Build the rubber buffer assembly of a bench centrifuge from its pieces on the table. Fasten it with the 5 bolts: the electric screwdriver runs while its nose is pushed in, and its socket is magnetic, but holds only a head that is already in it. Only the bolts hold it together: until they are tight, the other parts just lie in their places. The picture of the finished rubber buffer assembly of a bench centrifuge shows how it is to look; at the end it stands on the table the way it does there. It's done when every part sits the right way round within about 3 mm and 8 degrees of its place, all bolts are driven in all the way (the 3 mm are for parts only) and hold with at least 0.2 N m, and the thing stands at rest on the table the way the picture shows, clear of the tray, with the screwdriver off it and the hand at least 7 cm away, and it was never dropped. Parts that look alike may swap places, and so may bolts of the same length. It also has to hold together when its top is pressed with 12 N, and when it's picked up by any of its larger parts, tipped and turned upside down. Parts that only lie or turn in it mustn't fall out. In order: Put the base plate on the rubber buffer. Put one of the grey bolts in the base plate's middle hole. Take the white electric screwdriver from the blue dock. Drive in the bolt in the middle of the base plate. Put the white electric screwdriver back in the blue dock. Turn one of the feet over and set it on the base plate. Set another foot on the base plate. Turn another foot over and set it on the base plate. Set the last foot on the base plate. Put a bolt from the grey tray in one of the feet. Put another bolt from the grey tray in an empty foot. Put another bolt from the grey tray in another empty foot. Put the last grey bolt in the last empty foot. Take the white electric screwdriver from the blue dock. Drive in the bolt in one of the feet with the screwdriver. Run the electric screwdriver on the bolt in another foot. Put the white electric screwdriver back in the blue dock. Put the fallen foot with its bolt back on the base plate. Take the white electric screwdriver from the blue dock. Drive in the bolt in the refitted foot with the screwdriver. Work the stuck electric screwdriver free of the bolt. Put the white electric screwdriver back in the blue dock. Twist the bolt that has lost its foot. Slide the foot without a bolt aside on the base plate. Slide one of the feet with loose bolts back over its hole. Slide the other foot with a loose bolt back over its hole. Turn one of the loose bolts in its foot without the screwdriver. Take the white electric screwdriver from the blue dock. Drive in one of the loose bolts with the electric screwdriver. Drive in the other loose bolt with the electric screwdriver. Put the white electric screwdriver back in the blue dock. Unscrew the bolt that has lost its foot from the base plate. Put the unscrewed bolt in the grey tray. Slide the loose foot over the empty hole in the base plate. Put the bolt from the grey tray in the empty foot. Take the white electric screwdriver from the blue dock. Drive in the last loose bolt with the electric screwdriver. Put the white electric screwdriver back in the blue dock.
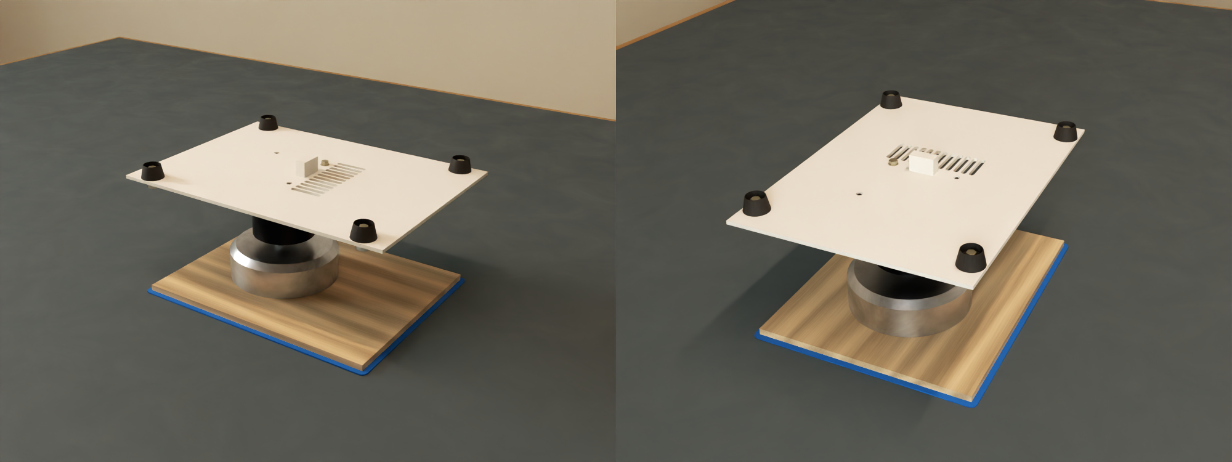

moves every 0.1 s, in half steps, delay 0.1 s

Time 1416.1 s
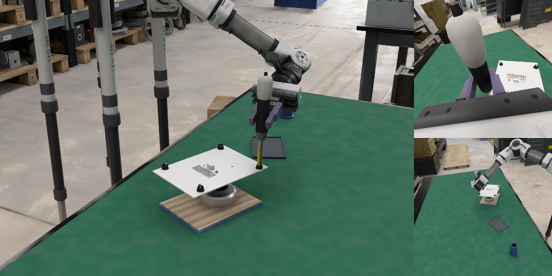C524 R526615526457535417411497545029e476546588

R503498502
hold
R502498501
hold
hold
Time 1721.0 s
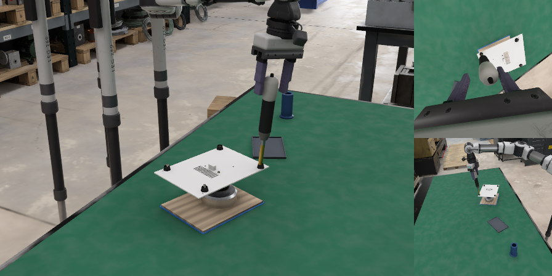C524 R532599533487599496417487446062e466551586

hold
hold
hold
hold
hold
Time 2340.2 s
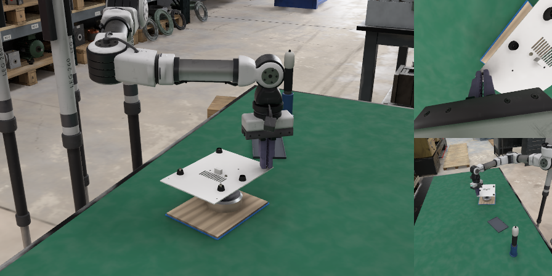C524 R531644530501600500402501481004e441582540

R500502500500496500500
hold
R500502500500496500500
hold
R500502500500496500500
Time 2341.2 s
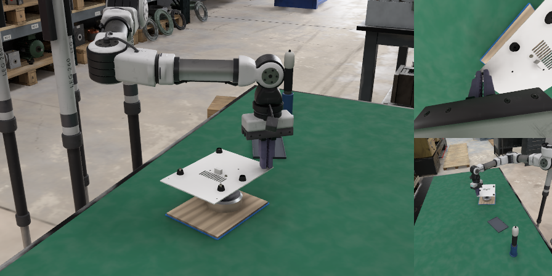C524 R531644530501600500403501476004e441582540

hold
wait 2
R500502500500498500500
hold
R500502500500498500500
R502502501500498500500
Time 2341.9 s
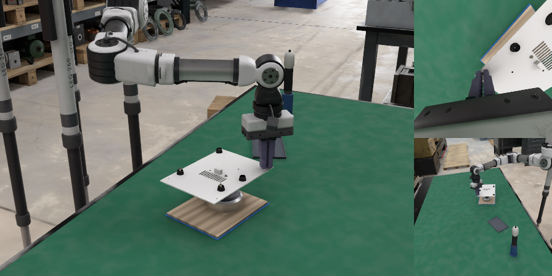C524 R531644530501600500403501475004e441582540

R500500500500496500500
R500500500500496500500
R500500500500496500500
hold
R500500500500496500500
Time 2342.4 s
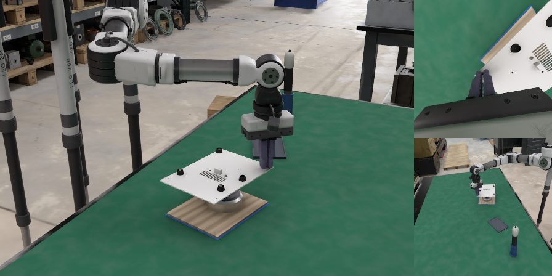C524 R531644530501600500404501472004e441582540

hold
R500500500500496500500
hold
R498500499500496500500
hold
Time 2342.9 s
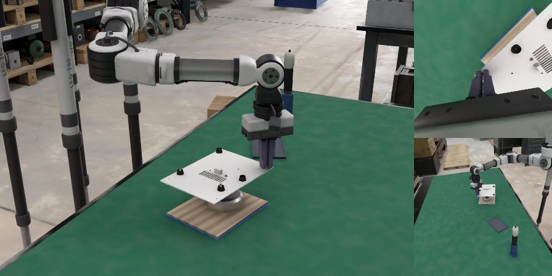C524 R531644530501600500405501469004e441582540

R498500499500498500500
R498500499500498500500
R500500500500496500500
R500502500
R500502500500496500500
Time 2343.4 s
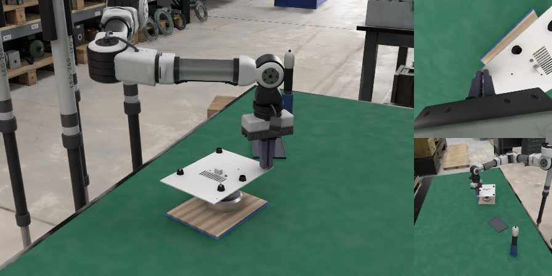C524 R531644530501600500406501467004e441582540

hold
R500500500500496500500
hold
R500500500500498500500
R500500500500498500500
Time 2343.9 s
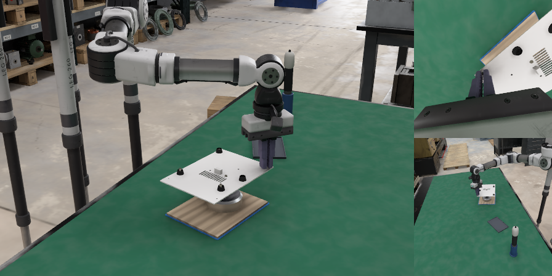C524 R531644530501600500406501465004e441581540

R500500500500496500500
R500500500500496500500
R500500500500496500500
hold
R500500500500498500500
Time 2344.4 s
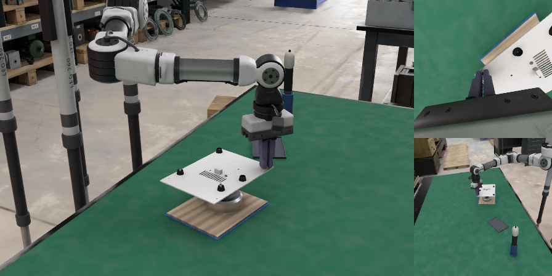C524 R531644530501600500407501462004e441581540

R500500500500498500500
hold
R500500500500498500500
hold
hold
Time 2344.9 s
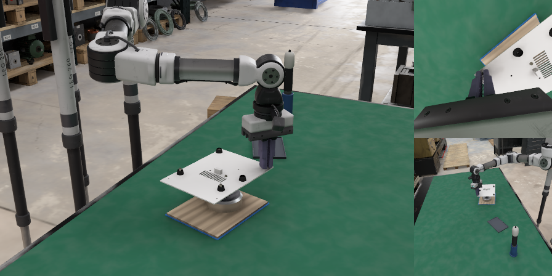C524 R531644530501600500408501461004e441581540

hold
hold
hold
hold
hold
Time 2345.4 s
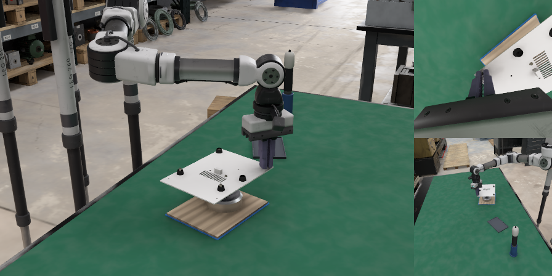C524 R531644530501600500408501460004e441581540

hold
hold
hold
hold
hold
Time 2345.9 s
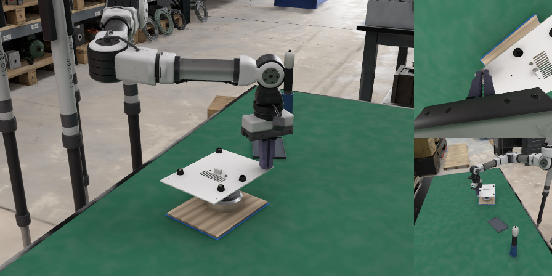C524 R531644530501600500408501460004e441581539

hold
hold
hold
hold
hold
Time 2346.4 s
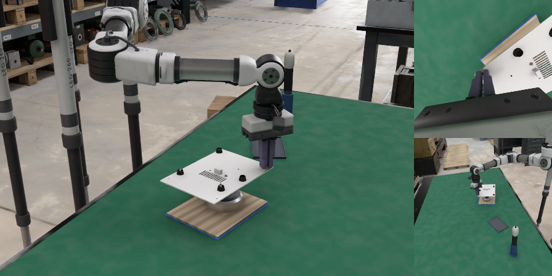C524 R531644530501600500408501460004e441581540

hold
hold
hold
hold
hold
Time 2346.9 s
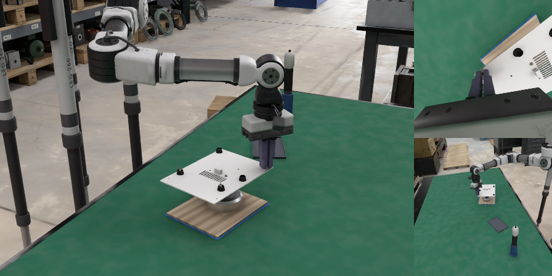C524 R531644530501600500408501460004e441581540

hold
hold
hold
hold
hold
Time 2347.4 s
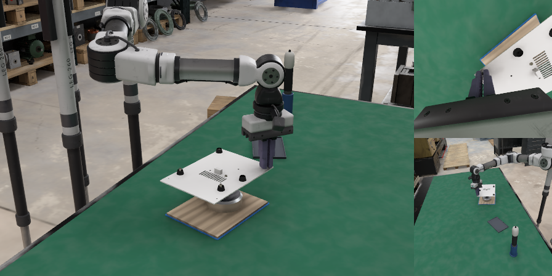C524 R531644530501600500408501461004e441581540

hold
hold
hold
hold
hold
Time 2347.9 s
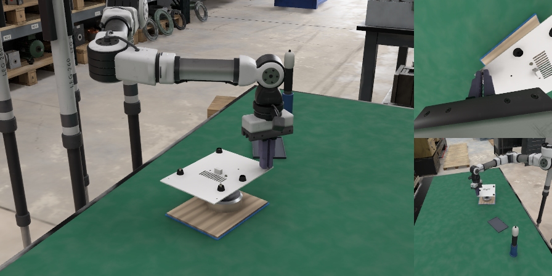C524 R531644530501600500408501461004e441581540

hold
hold
hold
hold
hold
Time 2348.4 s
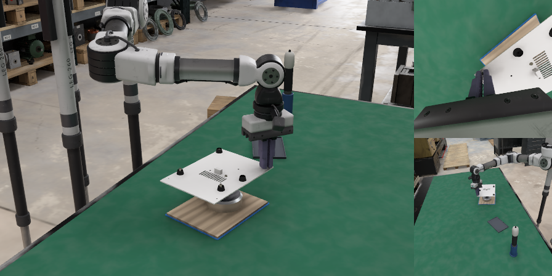C524 R531644530501600500408501461004e441581540

hold
hold
hold
hold
hold
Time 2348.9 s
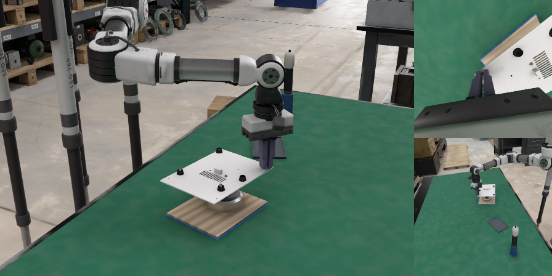C524 R531644530501600500408501460004e441581540

hold
hold
hold
hold
hold
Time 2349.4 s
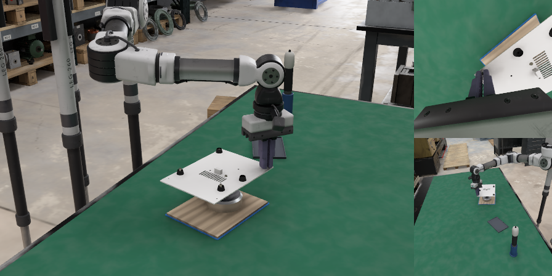C524 R531644530501600500408501461004e441581540

hold
R500500500500500500515
R500500500500500500509
hold
hold
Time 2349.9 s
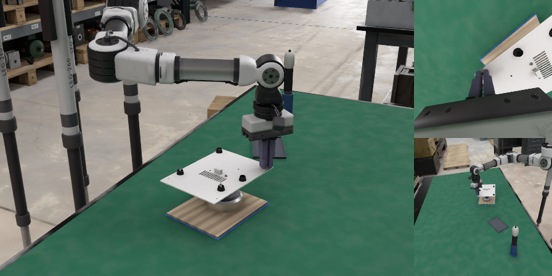C524 R531644530501600500408501460004e441581540

hold
hold
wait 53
R500500500500516500500
R500500500500552500500
R500500500501586498500
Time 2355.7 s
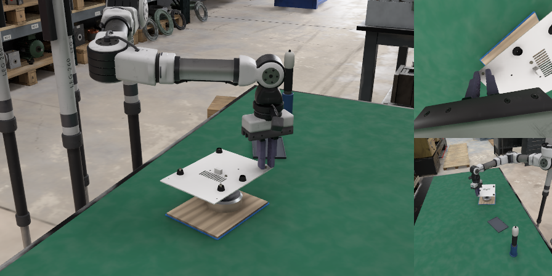C524 R531644530501600500403501474013e441582540

R500500500501604498500e498518503
R498500499500606500500
R500502500502606501500
R500504500502606501500
R500504500500606500500
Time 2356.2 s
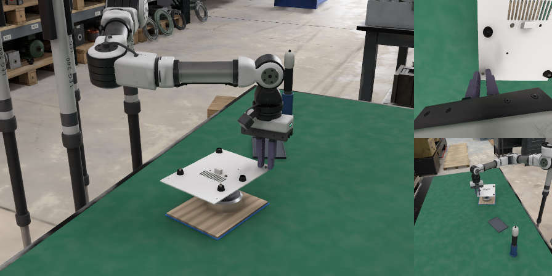C524 R531645530501600500415501552013e441585540

R500504500500590500500
R500502500500552500500
R500500500500518500500
hold
hold
